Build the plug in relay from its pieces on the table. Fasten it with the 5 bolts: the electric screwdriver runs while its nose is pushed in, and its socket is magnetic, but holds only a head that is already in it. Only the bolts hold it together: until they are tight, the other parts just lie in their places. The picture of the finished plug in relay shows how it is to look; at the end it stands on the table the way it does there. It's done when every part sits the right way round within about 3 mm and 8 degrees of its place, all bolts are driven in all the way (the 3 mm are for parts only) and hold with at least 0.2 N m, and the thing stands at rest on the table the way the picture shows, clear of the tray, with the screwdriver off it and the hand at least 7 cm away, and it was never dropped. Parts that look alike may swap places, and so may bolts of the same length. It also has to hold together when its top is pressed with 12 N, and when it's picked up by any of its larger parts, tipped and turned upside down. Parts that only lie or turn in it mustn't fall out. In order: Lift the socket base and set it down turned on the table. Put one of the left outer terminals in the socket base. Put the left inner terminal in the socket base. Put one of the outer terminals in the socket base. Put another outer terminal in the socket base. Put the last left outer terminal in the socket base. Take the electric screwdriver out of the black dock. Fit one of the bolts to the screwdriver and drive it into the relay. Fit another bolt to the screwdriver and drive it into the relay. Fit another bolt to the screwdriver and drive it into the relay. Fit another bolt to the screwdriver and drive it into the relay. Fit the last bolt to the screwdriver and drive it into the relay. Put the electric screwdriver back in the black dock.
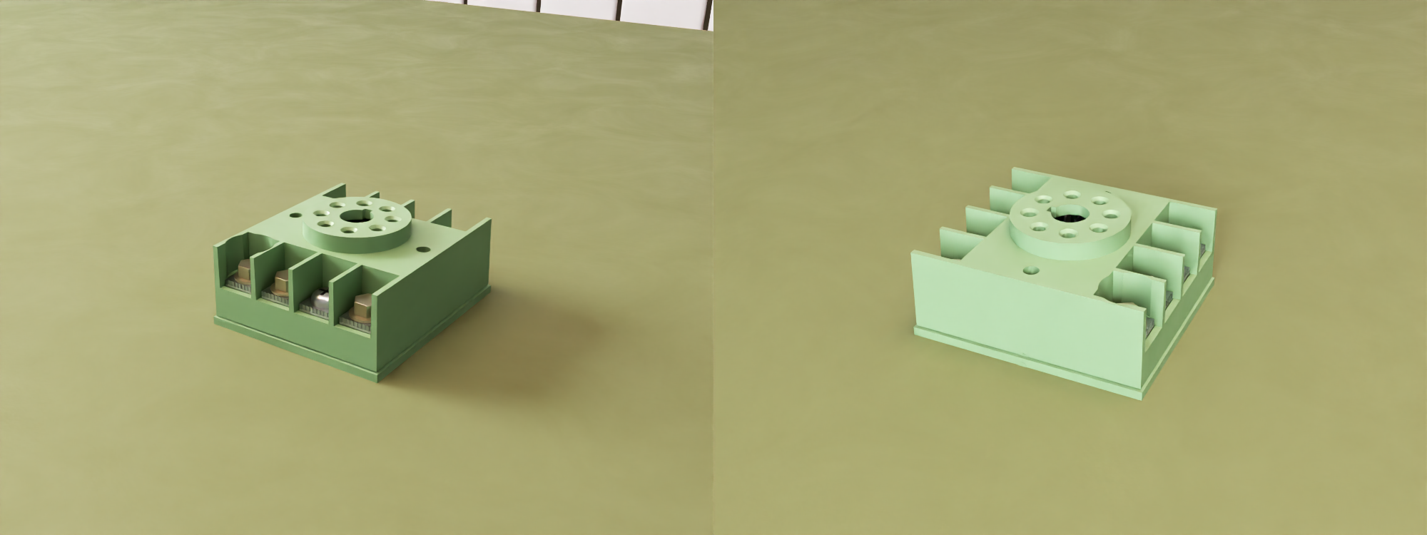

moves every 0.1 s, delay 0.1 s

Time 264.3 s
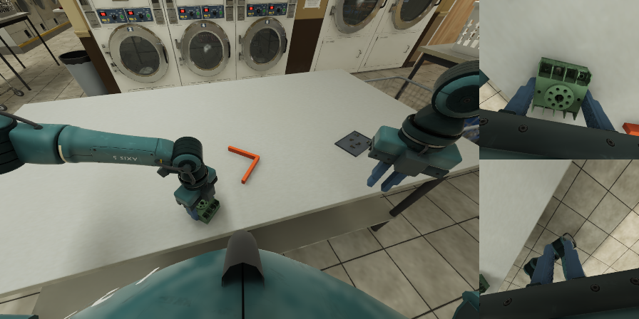C546 R576583309500600501588501452017e632532257 L474623317501600500549500587065e403546301 E501546

L500502500
L500502500
L500502500
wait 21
Le492575476
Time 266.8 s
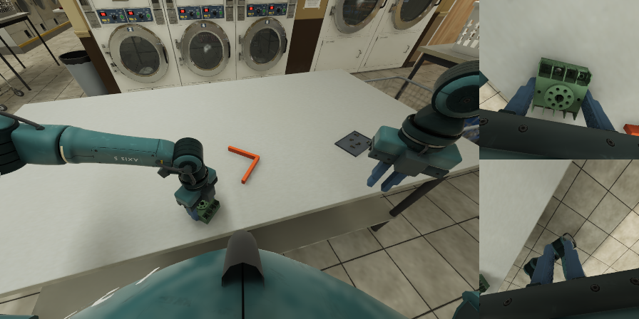C546 R576583309500600501588501452017e632532258 L474624317501600500549500587065e404546301 E501546

hold
hold
hold
hold
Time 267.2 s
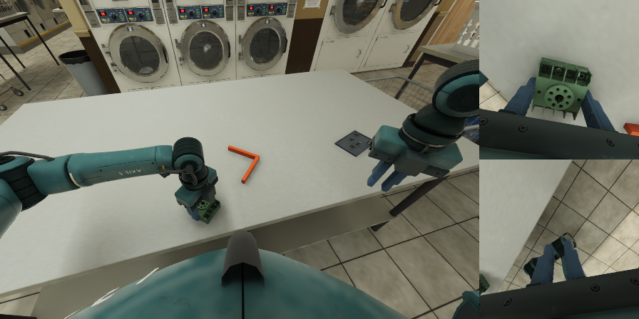C546 R576583309500600501588501452017e632532258 L474624317501600500550499587065e402565295 E501546

hold
hold
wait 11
L499502500500500500519
hold
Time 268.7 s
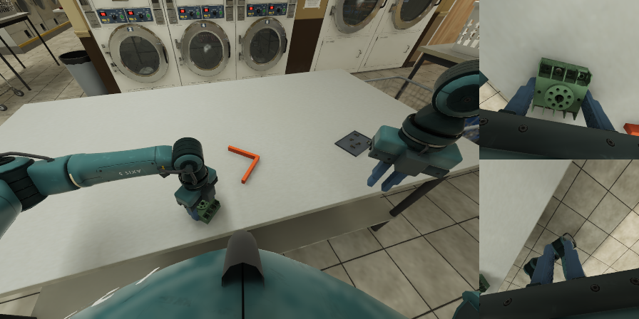C546 R576583309500600501588501452017e632532258 L474624317501600500550500587066e402565295 E501546

hold
hold
hold
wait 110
L500495501
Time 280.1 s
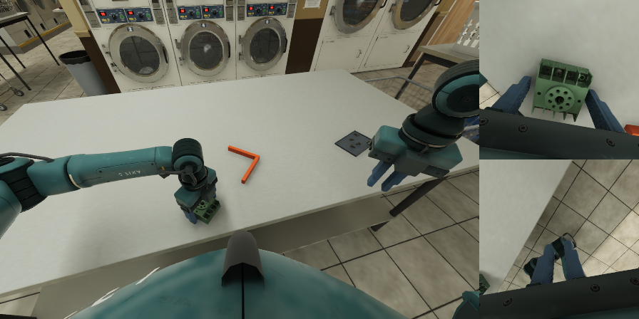C546 R576583309500600501588501452017e632532257 L474624317501600500550499587084e402565295 E501546

L501487501
L500478500
L498472499
L489470498
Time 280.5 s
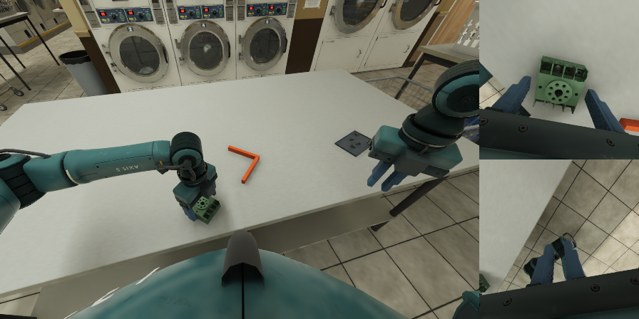C546 R576583309500600501588501452017e632532257 L474619317501600500549499587084e401563296 E501546

L478471496
L466476495
L457483495
L453488494500500501500
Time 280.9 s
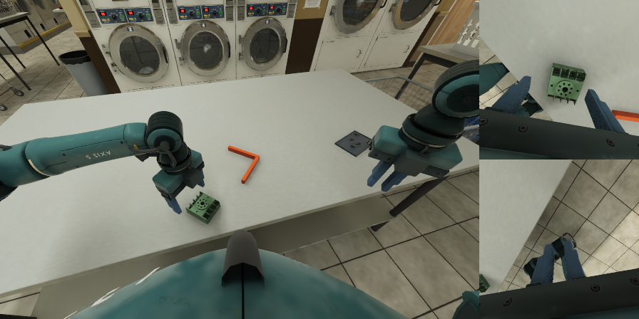C546 R576583309500600501588501452017e632532257 L465606316501600500549499587084e393556292 E501546

L452492492
L452493491
L453493491
L459493493
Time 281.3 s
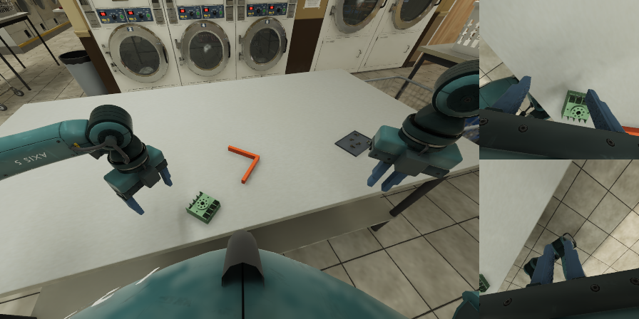C546 R576583309500600501588501452017e632532257 L444602313501600500549499587084e378551275 E501546

L468494496
L477495498
L485496498
L492497499
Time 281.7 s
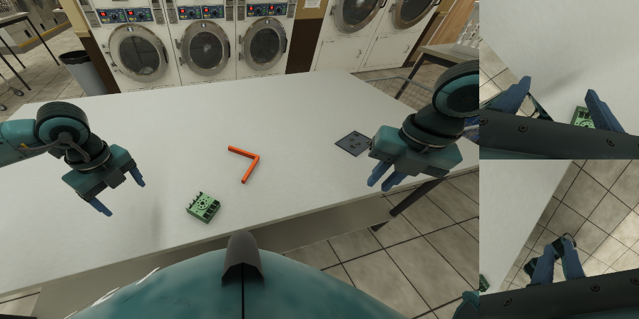C546 R576583309500600501588501452017e632532257 L429599310501600500549499587084e371547262 E501546

L497499500
hold
hold
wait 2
B500499504
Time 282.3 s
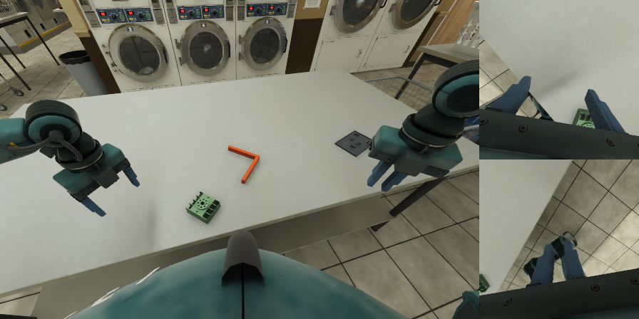C546 R576583309500600501588501452017e632532257 L427599310500600500549500587084e370546260 E501546

B501496516
B503491533
B504487548
B505484557
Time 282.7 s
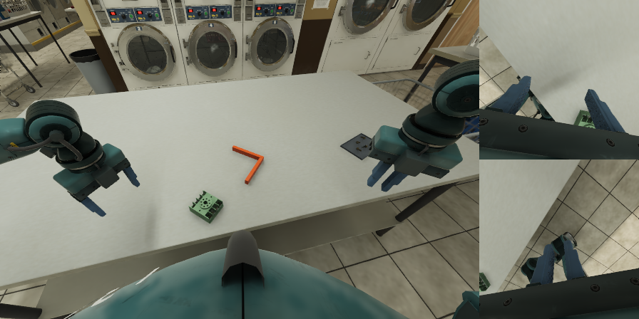C546 R576583309500600501588501452017e632532258 L427599310500600500549500587084e371546260 E501546

B505483561
B505484557
B504488546
B502492530
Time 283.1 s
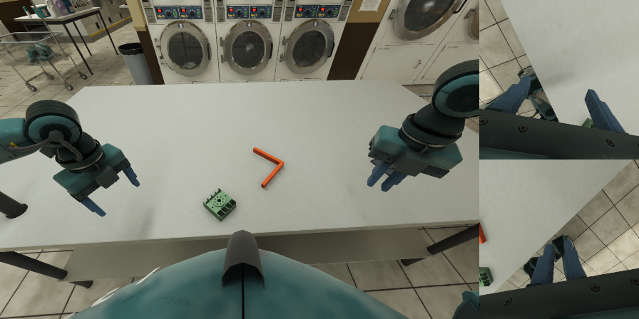C546 R576583309500600501588501452017e632532258 L427599310500600500549500587084e370546260 E501546

B501497513
hold
hold
R500500500
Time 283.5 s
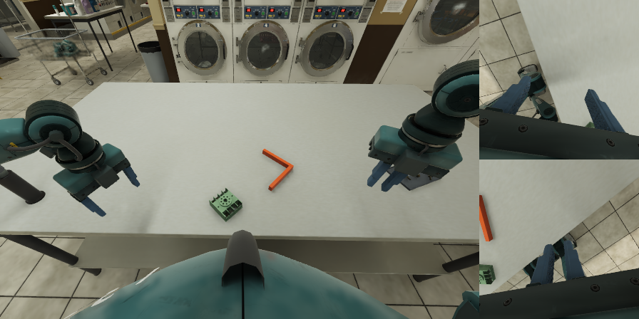C546 R576583309500600501588501452017e632532258 L427599310500600500549500587084e370546260 E501546

hold
hold
hold
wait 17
E509498
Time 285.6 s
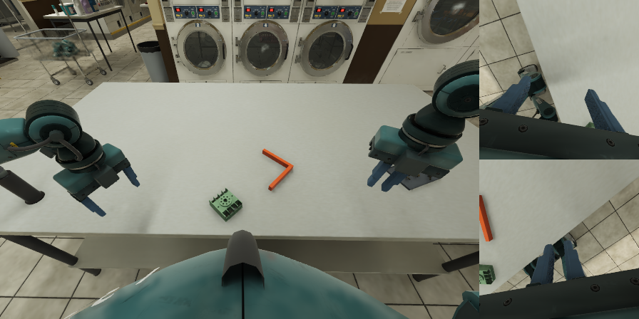C546 R576583309500600501588501452017e632532257 L427599310500600500549500587084e370546260 E501546

E534492
E568484
E599476
E616472
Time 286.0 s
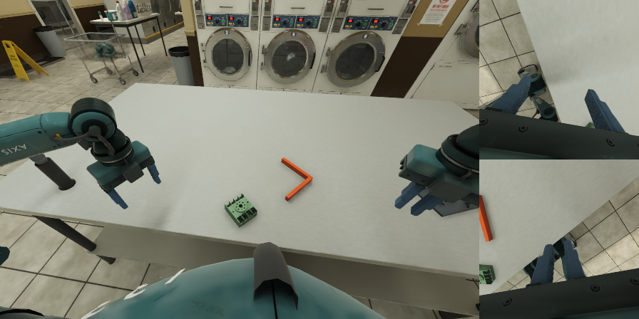C544 R589584294500600501578501437017e635533234 L442599321500600500564500577084e378547282 E511544

E617472
E600477
E567484
hold
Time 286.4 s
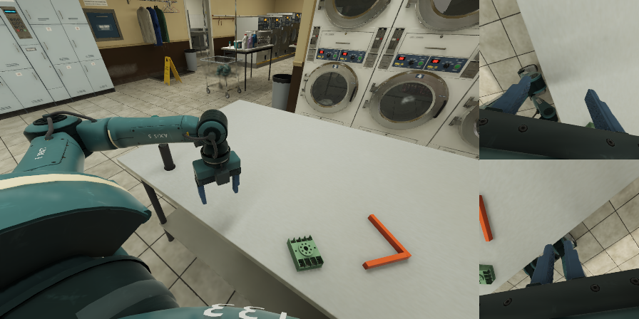C538 R608586250500600501544501410017e624535176 L487602336500600500590500543084e412549328 E536538

hold
hold
hold
hold
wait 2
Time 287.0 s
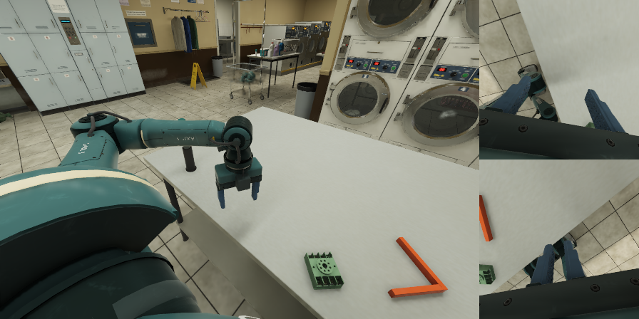C536 R610587236500600501533501406017e617536161 L500602337500600500595500531084e425550338 E543536

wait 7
L498498503
L494495508
L488490515500499500503
L483484524500497500500
L479480530500494500489
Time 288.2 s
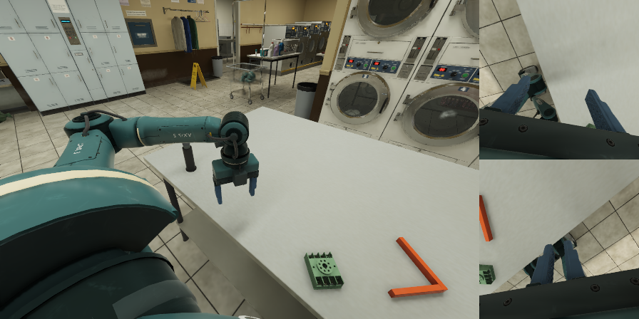C536 R610587236500600501533501406017e617536161 L498601340500600500595500532085e422549337 E543536

L476478531500492500500
L475477531500489500486
L476477531500488501500
L477478532500487501495
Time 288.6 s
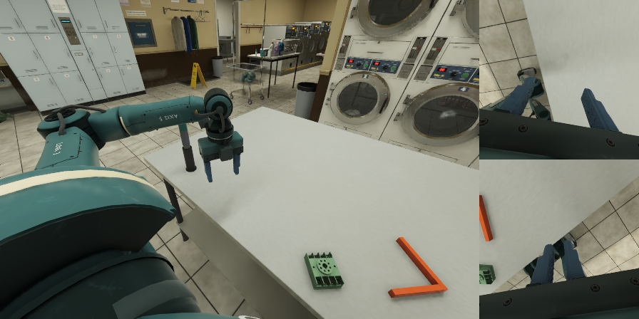C536 R610587236500600501533501406017e617536161 L487590354501600500590499543072e416545332 E543536

L477478531500486500500
L477477531501484500495
L479477531501484501500
L479478530500484501495
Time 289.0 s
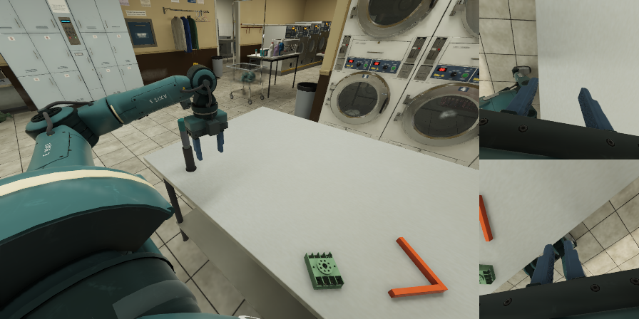C536 R610587236500600501533501406017e617536161 L477580368501600500578500562062e414544331 E543536

L478477529500484500500
L478477529501485500495
L478478531501485501500
L478479531500486501500e511492508
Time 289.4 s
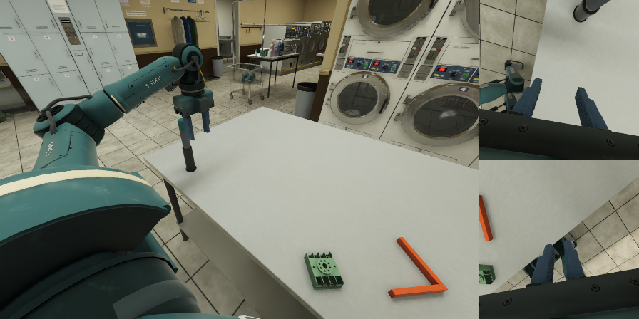C536 R610587236501600501533501406017e617536161 L467570381501600500561500579052e417543333 E543536

Re500500500 L478479530500487500500e511484506
L476481531501489500500e511480506
L474482533501491501500
L476487533501493501500e520484509
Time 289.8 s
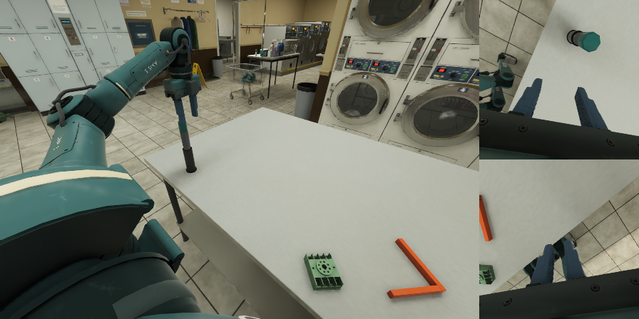C536 R610589236500600501533501406017e617537161 L457562395501600499544500590052e422539337 E543536

L480496528501495501500
L484503521501497501500
L491514512501499501500
L496520506
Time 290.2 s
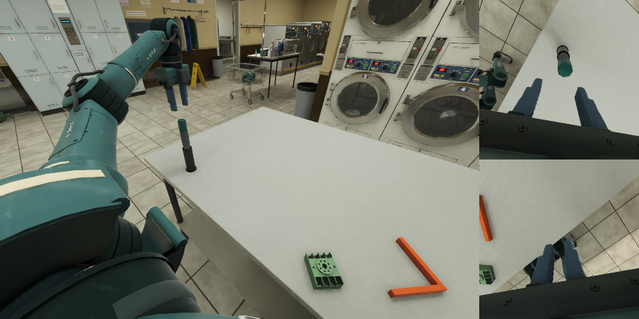C536 R610587236501600501533501406017e617537161 L447559406500600499537501593052e430533340 E543536

L499518502
L501512501
hold
hold
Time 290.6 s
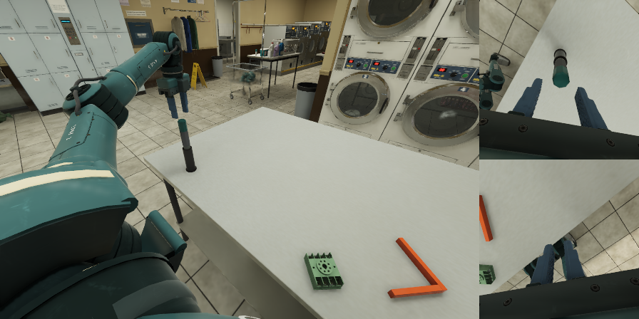C536 R610588236501600501533501406017e617537161 L447566408500600500537500593052e428535340 E543536

hold
hold
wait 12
L499502500500503500500
L499504501500508500500
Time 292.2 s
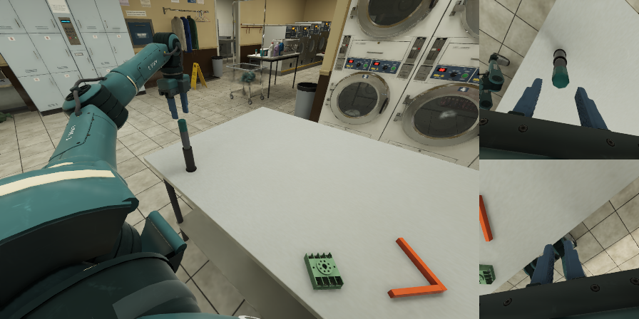C536 R610588236500600501533501406017e617537161 L447566408500600500537500593052e428535340 E543536

L499505501500513499500
L499506501500517499500
L499507501500518499500
L499506501500516499500
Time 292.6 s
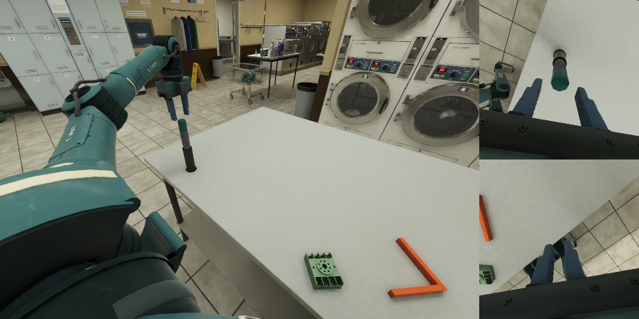C536 R610588236500600501533501406017e617537161 L446568408500600500550500587052e428536339 E543536

L499509501500511500500
L500513500500506500500
L500520500
L500527500
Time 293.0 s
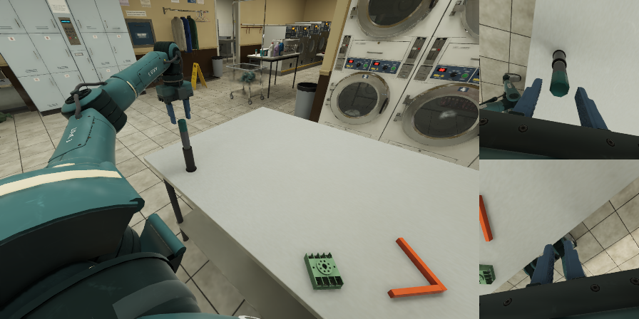C536 R610588236500600501533501406017e617537161 L446572409501600500567499574052e427538339 E543536

L501530500
L501528500
L500522500
L500515500
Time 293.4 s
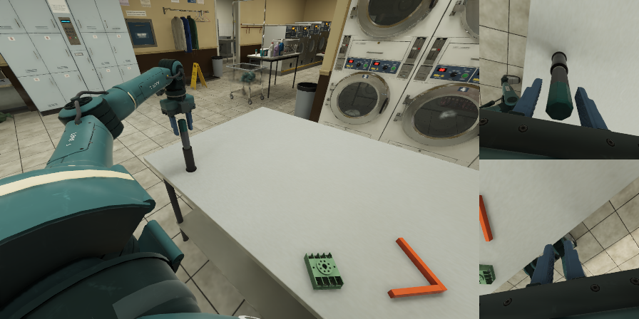C536 R610588236500600501533501406017e617537161 L446583408501600500568500574052e424541338 E543536

L500508500
L500503500500500500460
L500500500500500500460
L500499500500500500460
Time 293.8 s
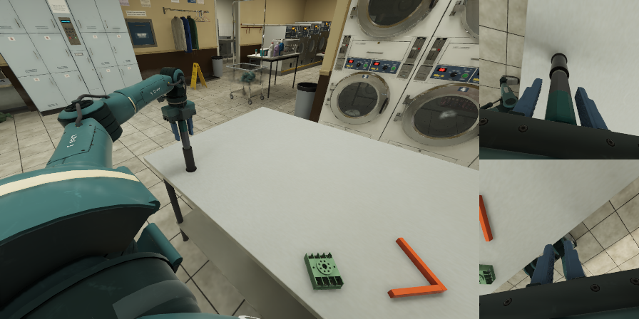C536 R610588236500600501533501406017e617537161 L446589409501600500567499574051e424542338 E543536

L500500500500500500460
L500500500500500500467
hold
hold
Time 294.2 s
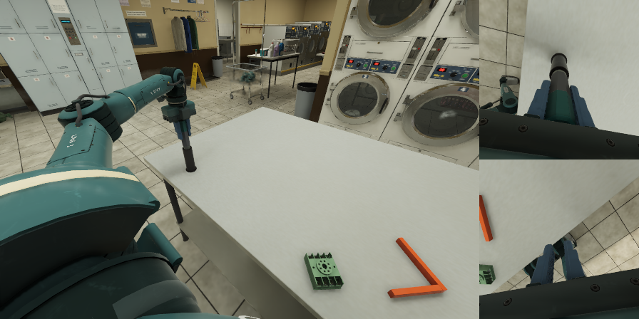C536 R610588236500600501533501406017e617537161 L446589409501600500567499574028e424542338 E543536

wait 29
L500500500
L500494500
L500486500
L501476500
L501469500
L500467500
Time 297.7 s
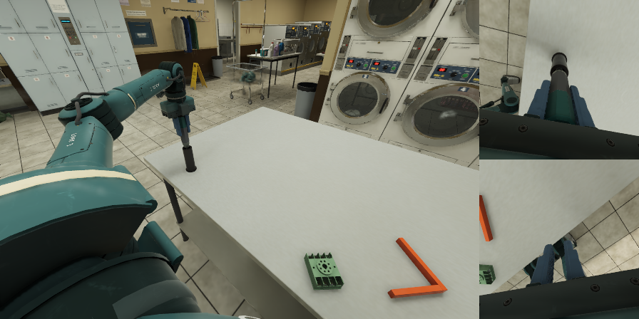C536 R610588236501600501533501406017e617537161 L446584408501600500567500574028e425541338 E543536

L499468500
L500469500
L501470500
L501469500
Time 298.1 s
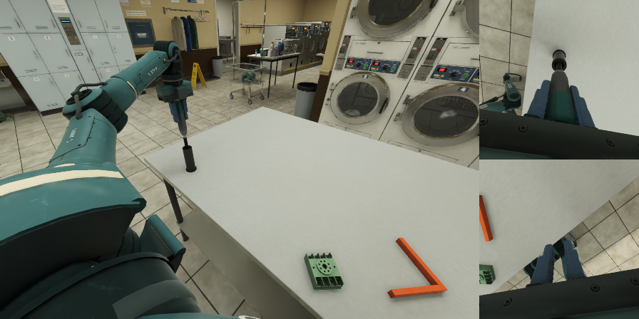C536 R610588236501600501533501406017e617537161 L446570409501600500567499574028e428537340 E543536

L500469500
L503470497
L508471493e504483498
L519475487e497482495
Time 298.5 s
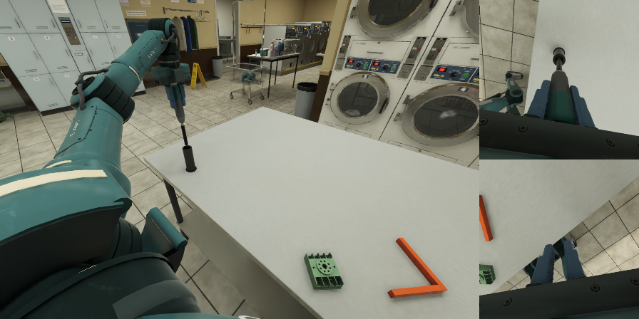C536 R610588236501600501533501406017e617537161 L446557408501600500567499574028e433531341 E543536

L530482481e492487493
L538490475e491493494
L541495472
L541498471
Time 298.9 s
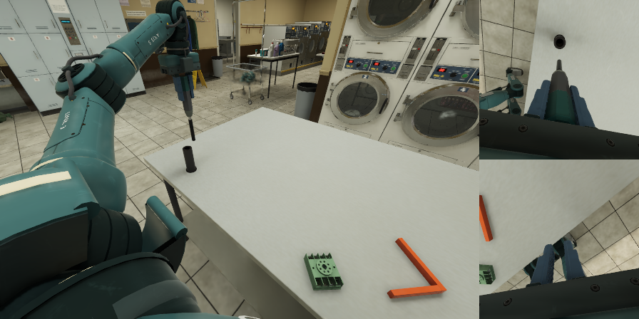C536 R610588236500600501533501406017e617537161 L458549401501600500567499574028e430526339 E543536

L541501470e499500499
L542502470
L542501470
L542502470
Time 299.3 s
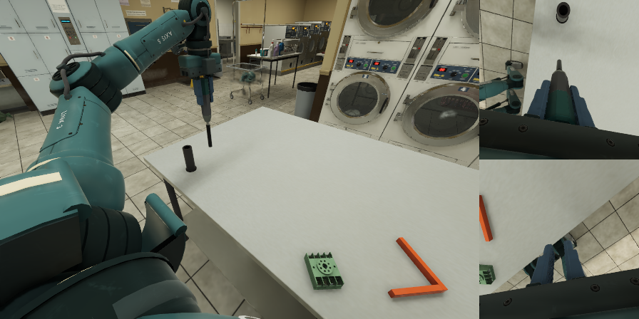C536 R610587236500600501533501406017e617537161 L474548389501600500567499574028e430526338 E543536

L542504471
L542505472
L543505472e517492504
L543504472
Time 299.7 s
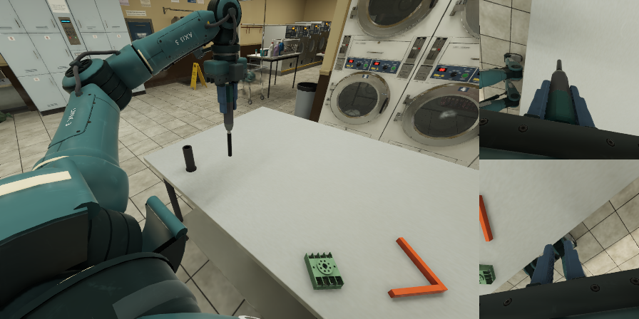C536 R610587236501600501533501406017e617537161 L495550375501600500567499574028e435525340 E543536

L541503472
L542504472
L543505472
L542504473
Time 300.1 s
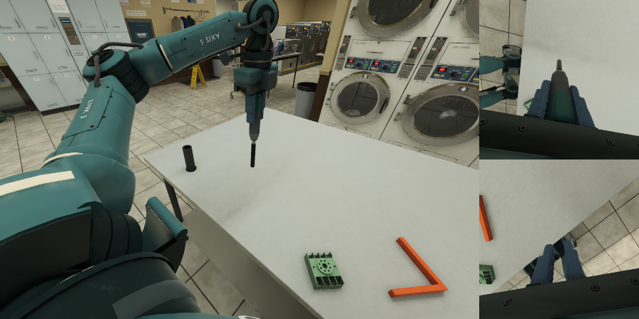C536 R610587236501600501533501406017e617537161 L511552364501600500567499574028e445521342 E543536

L538502475
L533500478e526490499
L528500481
L520499486
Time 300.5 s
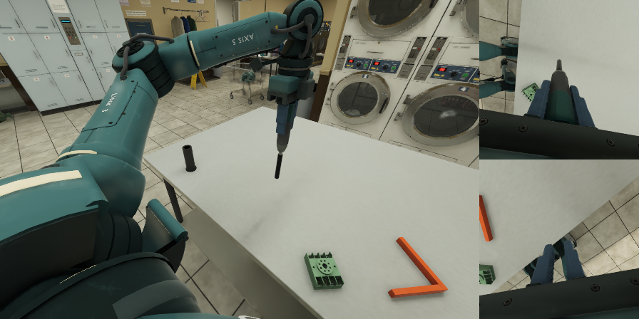C536 R610587236501600501533501406017e617537161 L530554352501600500567499574028e458517343 E543536

L513499491
L506499495
L502499498
hold
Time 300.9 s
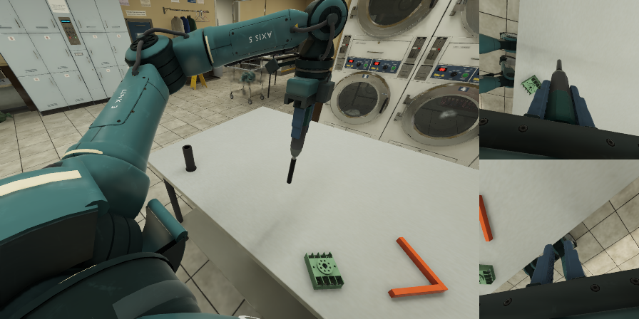C536 R610587236500600501533501406017e617537161 L537554347501600500567499574028e463516343 E543536

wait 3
B500499501
B499494506
B498487513
B498481519
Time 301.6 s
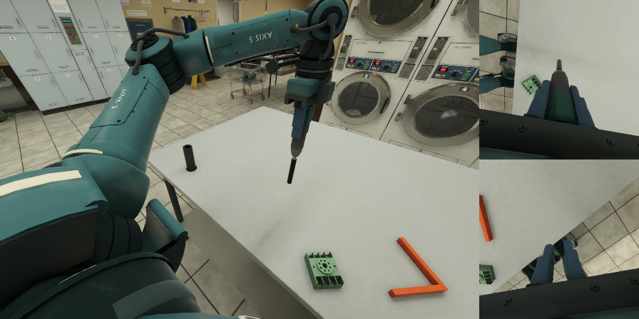C536 R610587236501600501533501406017e617536161 L537554347501600500567499574028e464516343 E543536

B497475524
B497471528
B496468531
B496466533
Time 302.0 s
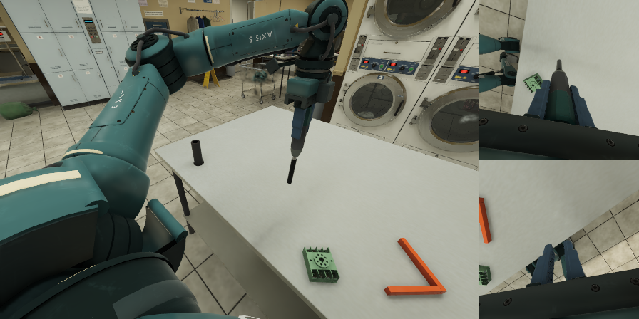C536 R610587236501600501533501406017e617537161 L537554347501600500567499574028e463516343 E543536

B496466533
B497468532
B497470530
B497474526
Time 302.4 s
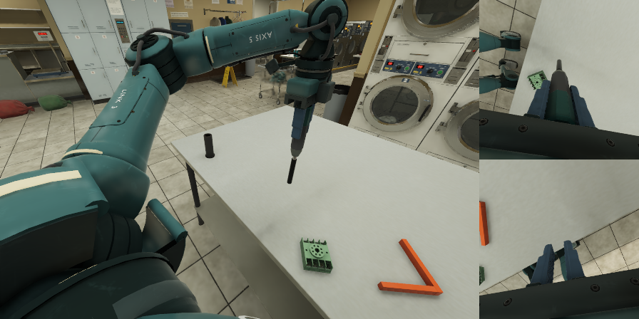C536 R610587236500600501533501406017e619537161 L537554347501600500567499574028e463516341 E543536

B497478522
B498484516
B499490510
hold
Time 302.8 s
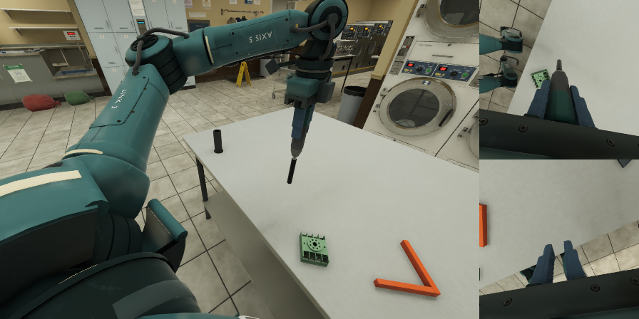C536 R610587236500600501533501406017e618537161 L537554347501600500567499574028e463516342 E543536

hold
hold
hold
hold
